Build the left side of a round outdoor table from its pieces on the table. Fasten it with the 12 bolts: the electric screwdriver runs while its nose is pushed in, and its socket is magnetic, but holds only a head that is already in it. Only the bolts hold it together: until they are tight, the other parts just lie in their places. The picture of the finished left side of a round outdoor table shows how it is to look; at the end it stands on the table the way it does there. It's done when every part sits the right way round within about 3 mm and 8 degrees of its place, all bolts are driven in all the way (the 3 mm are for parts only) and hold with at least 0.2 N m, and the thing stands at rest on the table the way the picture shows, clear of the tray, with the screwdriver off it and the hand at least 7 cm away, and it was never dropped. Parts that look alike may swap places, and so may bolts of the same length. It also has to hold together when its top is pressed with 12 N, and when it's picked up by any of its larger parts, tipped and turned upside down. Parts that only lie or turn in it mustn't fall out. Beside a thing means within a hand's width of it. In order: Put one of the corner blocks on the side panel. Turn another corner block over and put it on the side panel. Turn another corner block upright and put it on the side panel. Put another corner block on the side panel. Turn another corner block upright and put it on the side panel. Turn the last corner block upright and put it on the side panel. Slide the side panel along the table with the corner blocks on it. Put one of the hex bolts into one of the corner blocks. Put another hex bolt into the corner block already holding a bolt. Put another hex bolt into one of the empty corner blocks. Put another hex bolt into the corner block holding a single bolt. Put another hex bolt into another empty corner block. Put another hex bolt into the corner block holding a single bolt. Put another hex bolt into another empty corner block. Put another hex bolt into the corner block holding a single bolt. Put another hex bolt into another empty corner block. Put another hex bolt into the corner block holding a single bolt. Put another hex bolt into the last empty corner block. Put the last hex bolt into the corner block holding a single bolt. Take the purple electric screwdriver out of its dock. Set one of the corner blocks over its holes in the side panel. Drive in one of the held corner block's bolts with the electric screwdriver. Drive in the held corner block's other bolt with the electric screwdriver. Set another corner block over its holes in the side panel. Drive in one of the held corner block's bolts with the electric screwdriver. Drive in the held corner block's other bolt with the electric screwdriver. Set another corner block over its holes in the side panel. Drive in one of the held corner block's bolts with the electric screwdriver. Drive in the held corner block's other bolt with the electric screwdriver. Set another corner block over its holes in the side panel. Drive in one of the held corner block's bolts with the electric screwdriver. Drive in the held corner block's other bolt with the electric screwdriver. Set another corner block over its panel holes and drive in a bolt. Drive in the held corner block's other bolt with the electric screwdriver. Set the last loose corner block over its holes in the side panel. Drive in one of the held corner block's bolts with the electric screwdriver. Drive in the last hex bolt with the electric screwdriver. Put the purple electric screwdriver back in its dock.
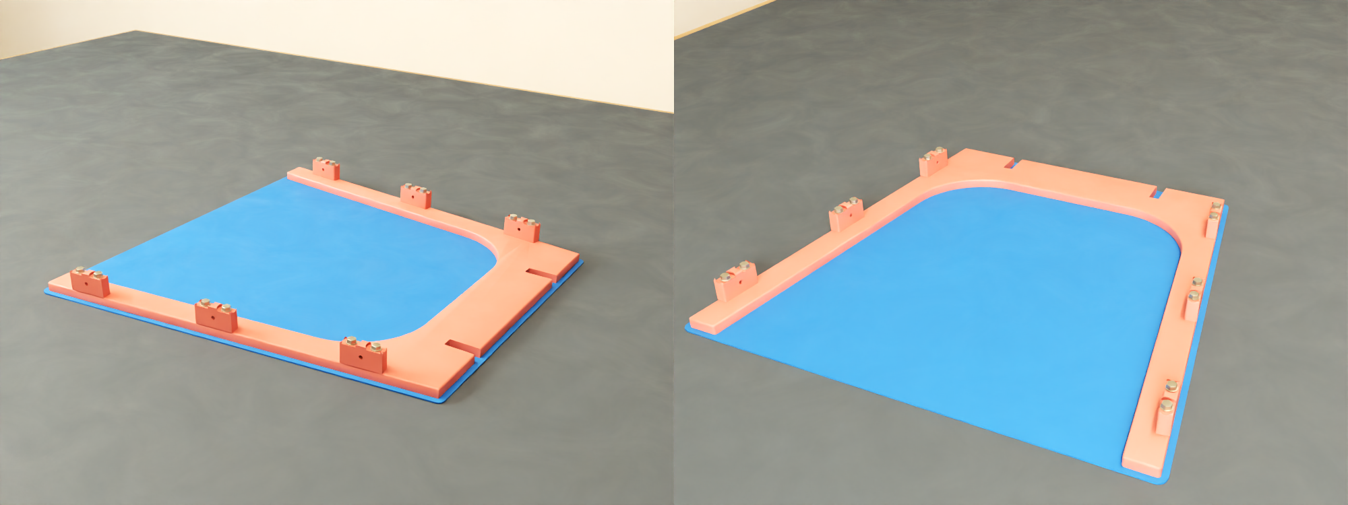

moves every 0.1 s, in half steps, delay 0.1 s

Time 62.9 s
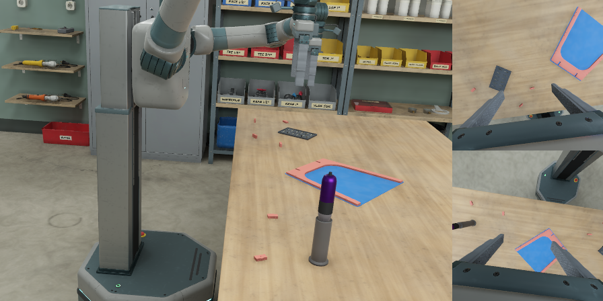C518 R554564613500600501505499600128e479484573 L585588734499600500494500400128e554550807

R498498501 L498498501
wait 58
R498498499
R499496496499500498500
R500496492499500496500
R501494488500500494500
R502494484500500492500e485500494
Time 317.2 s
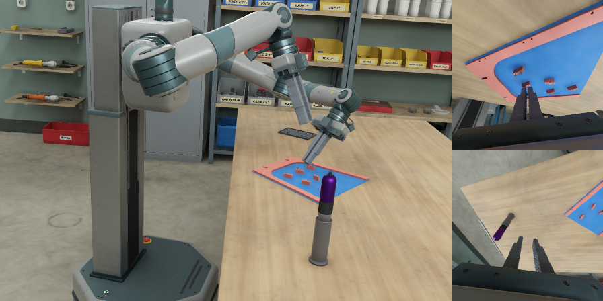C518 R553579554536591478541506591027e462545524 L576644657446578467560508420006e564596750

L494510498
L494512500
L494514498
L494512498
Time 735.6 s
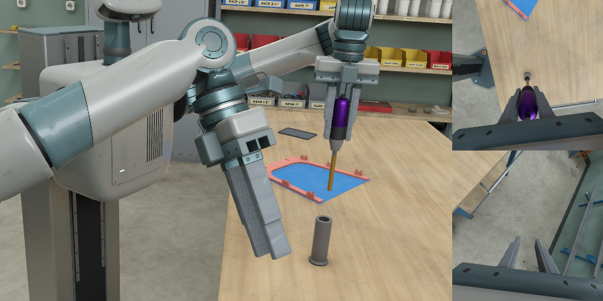C518 R515577387537586466531454417039e421554377 L563577514500600501600500493034e573529595

L494546498
L494546498500498500500
L494538500
L496526501
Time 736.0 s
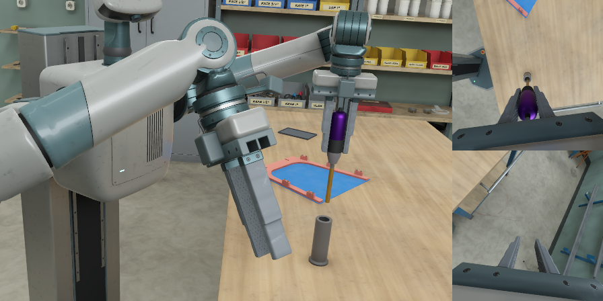C518 R516577387537586466531454417039e421554377 L562585513500600501600500494034e574533595

hold
L498504501
hold
hold
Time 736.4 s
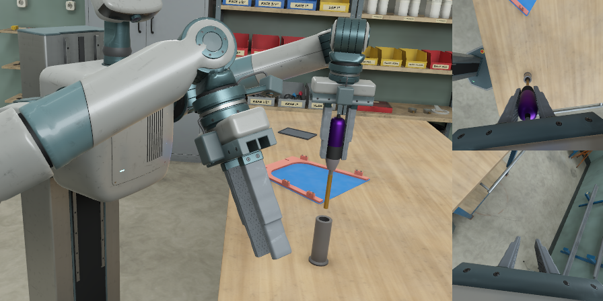C518 R516577387537586466531454417039e421554377 L562588513500600501600500494034e575535595

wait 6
L498504501
L498516501
L498536501
L499556502
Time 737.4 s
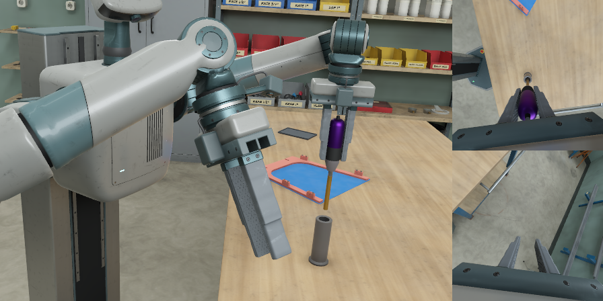C518 R515577387537586466531454417039e421554377 L562589513500600501600500494034e575535595

L499574502e511536499
L499586502
L497588503
L497584503
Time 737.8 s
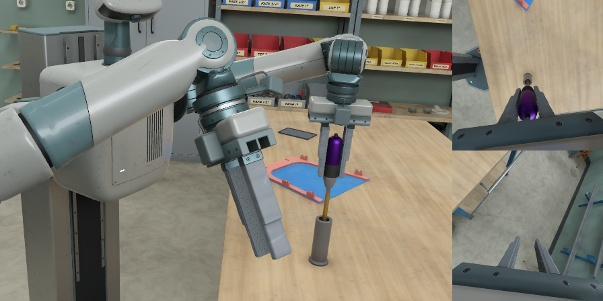C518 R516577387537586466531454417039e421554377 L562601513500600502600500494034e577541595

L497572503
L497562503
L498550501e505524495
L498538501500500500500
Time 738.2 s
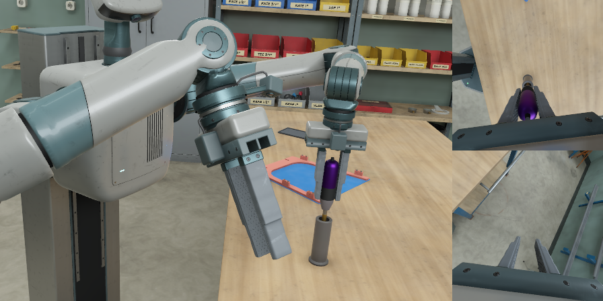C518 R516577387537586466531454417039e421554377 L562614513500600501600500494034e578548596

L500528500
L499520502
hold
hold
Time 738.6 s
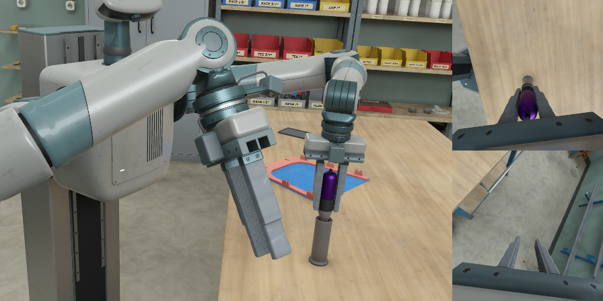C518 R516577387537586466531454417039e420554377 L562620513500600502600500494034e579551595

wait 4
L498498501
L498500501
hold
L499502502
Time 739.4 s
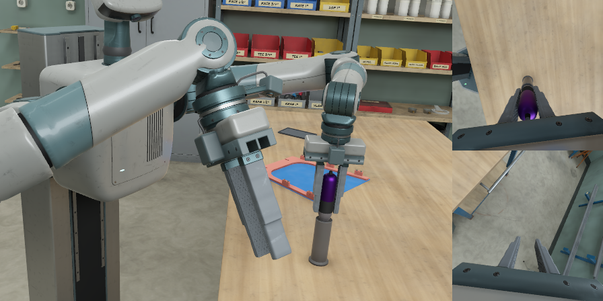C518 R515577387537586466531454417039e420554377 L562621513500600502600500494034e579551595

L499502502
L499504502
hold
hold
L499496502
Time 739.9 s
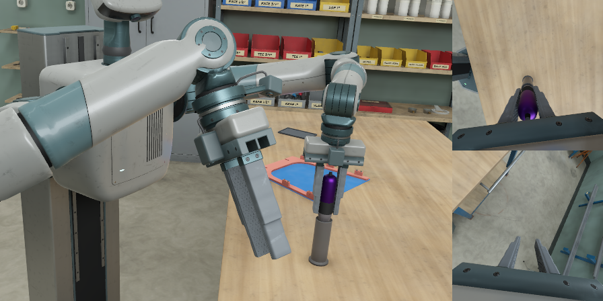C518 R515577387538586466531454417039e420554377 L562622513500600501600500494034e579551595

hold
hold
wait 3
L499498502500500500526
hold
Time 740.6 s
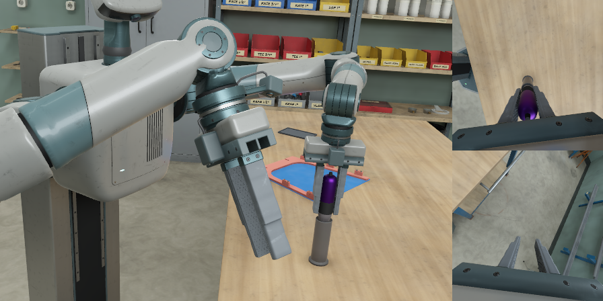C518 R515577387537586466531454417039e421554377 L562622513500600501600500494034e579551595

hold
hold
hold
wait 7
L498488501
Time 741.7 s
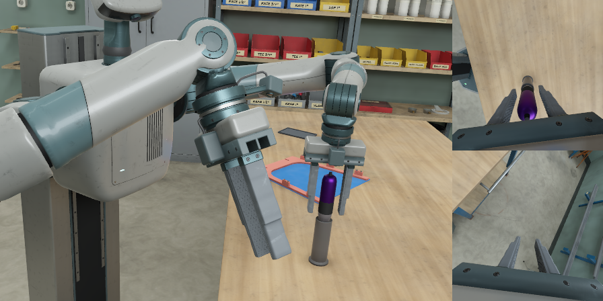C518 R515577387537586466531454417039e420554377 L562622513500600502600500494060e579551595

L498476501
L499454502
L500436500
L500418500
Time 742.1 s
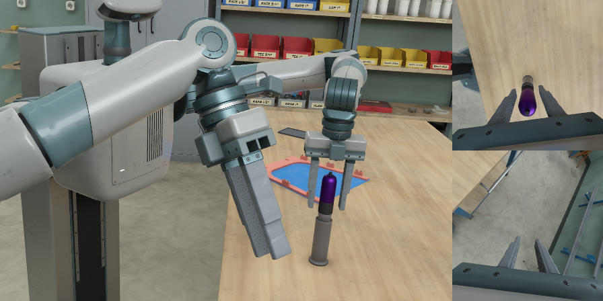C518 R516577387537586466531454417039e420554377 L562617513500600501600500494060e579550595

L499404502
L498394501
L495392503e485442494
L496398501
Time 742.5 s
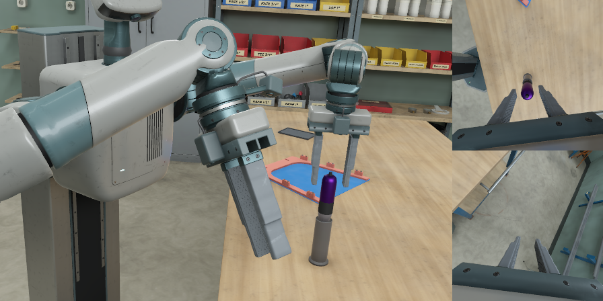C518 R515577387537586466531454417039e420554377 L562601513500600501600500494060e577543596

L498408501
L498426501
L499446502
L499468502
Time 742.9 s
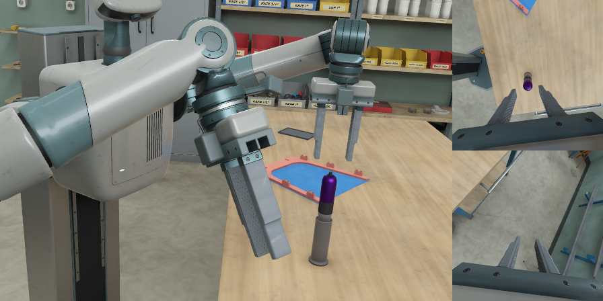C518 R515577387537586466531454417039e420554377 L562587513500600501600500494060e575535595

hold
hold
hold
hold
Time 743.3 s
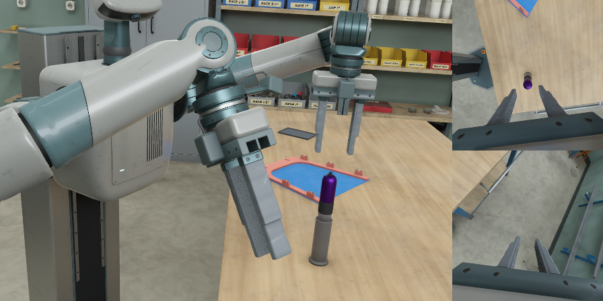C518 R515577387537586466531454417039e421554377 L562584513500600502600500494060e574533594

hold
hold
hold
hold
